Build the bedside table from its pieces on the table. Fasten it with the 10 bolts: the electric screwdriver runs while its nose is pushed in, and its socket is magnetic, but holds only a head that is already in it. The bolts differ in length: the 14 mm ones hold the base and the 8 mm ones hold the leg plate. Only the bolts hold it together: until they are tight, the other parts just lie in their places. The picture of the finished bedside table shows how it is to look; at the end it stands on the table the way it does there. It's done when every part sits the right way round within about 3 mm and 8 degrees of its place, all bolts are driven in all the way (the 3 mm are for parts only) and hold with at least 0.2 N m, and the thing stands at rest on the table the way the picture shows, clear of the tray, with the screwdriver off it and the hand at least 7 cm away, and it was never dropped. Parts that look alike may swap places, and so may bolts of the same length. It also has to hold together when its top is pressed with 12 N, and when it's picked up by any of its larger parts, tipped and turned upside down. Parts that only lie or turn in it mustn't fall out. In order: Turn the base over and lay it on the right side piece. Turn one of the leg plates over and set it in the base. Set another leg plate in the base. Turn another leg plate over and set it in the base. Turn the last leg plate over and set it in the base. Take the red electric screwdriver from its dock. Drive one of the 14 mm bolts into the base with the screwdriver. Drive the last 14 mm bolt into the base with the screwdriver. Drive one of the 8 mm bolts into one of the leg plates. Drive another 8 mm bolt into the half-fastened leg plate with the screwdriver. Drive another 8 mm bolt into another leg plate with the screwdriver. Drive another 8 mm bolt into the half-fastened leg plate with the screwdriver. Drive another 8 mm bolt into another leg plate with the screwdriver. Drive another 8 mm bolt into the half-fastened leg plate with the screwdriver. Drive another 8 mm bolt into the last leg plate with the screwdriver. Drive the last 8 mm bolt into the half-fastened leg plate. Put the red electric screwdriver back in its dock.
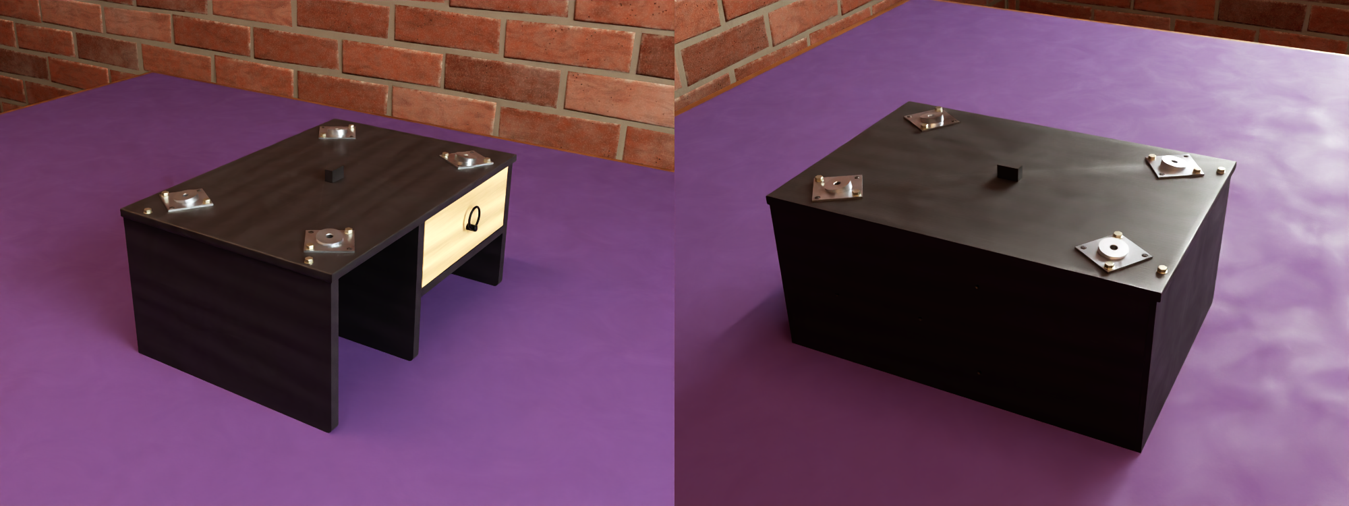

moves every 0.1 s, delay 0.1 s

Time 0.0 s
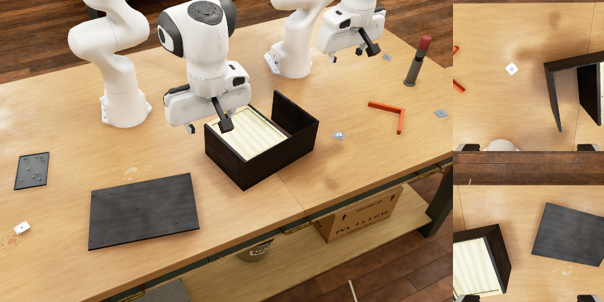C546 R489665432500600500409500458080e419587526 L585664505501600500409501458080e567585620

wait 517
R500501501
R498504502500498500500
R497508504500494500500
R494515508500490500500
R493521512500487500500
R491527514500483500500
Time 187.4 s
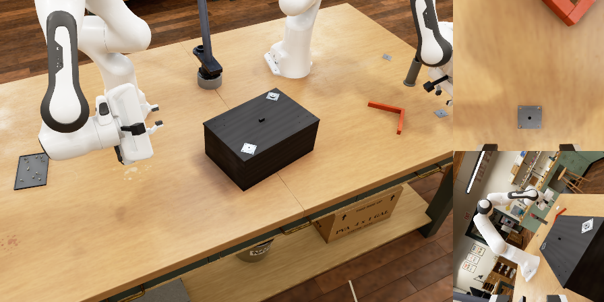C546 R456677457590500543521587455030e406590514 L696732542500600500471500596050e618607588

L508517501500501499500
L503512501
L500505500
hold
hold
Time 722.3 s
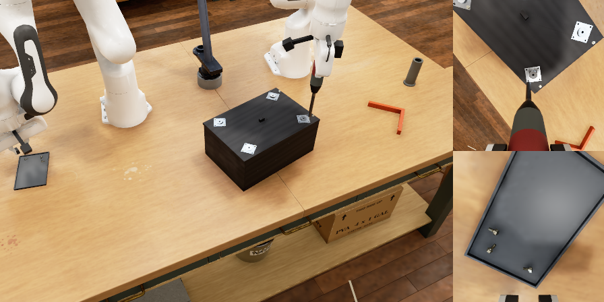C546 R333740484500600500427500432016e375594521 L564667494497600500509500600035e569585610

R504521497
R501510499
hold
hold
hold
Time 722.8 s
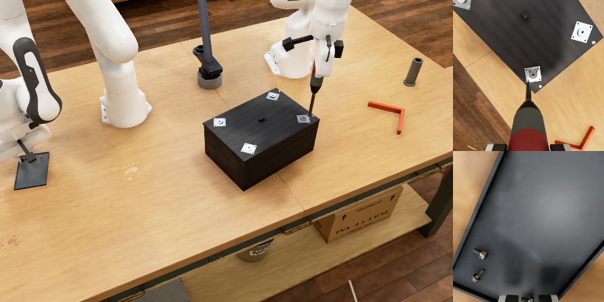C546 R334747483500600500427500431016e371598516 L564667494497600500509500600035e569585610

hold
hold
hold
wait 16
R500501500
R500502500
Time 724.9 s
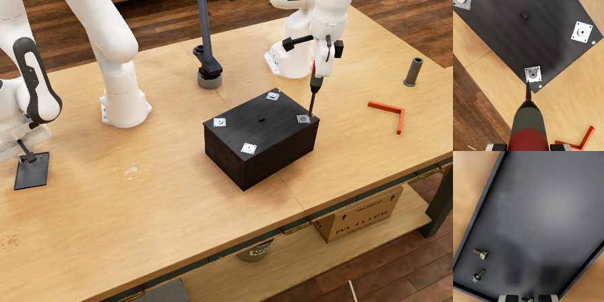C546 R334747483500600500427500431016e371598517 L564667494497600500509500600035e569585610

R500503500
R500503500
R500503500
R500502500
R500501500
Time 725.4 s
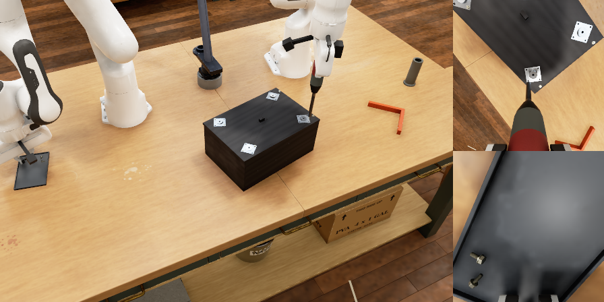C546 R334748483500600500427500431016e370599516 L564667494497600500509500600035e569585610

R500501500
hold
R500501500
R500501500500500500494
hold
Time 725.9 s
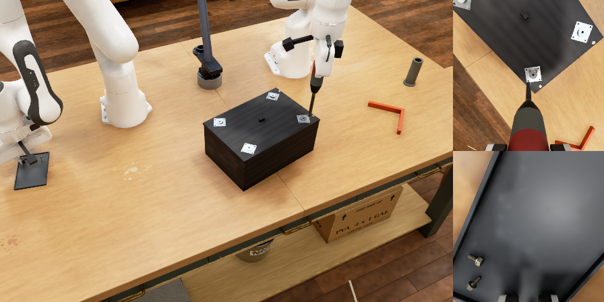C546 R334749483500600500427500431016e369599515 L564667494497600500509500600035e569585610

hold
hold
R500500500500500500497
hold
hold
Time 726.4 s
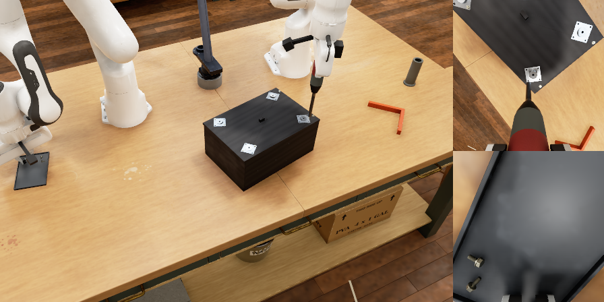C546 R334749483500600500427500431011e369599515 L564667494497600500509500600035e569585610

hold
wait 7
R500499500
R500498500
R500496499
R501494498
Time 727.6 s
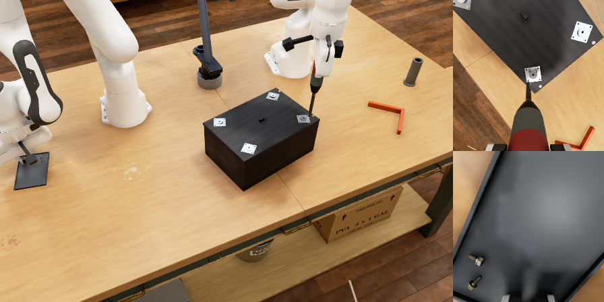C546 R334748483500600500427500431011e370599515 L564667494497600500509500600035e569585610

R502495495
R504499490
R505503490
R503504494
R501503499
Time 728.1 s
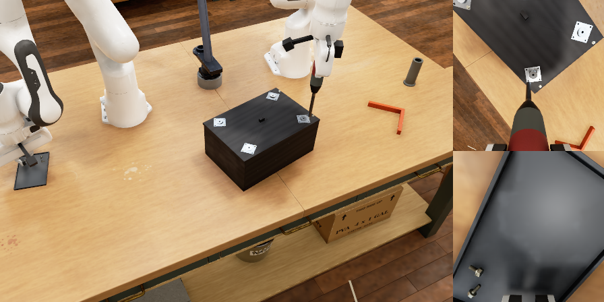C546 R336748479500600500427500431011e371599514 L564667494497600500509500600035e569585610

R500502500
hold
R500501500
hold
hold
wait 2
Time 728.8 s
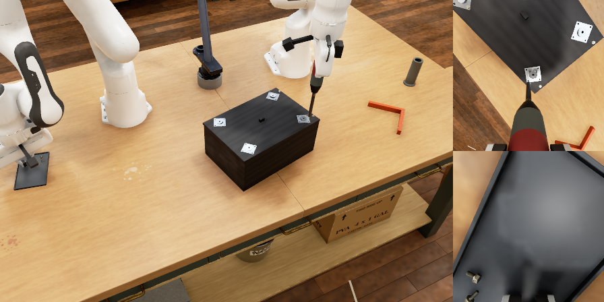C546 R336749479500600500427500431011e371599514 L564667494497600500509500600035e569585610

hold
hold
hold
hold
hold
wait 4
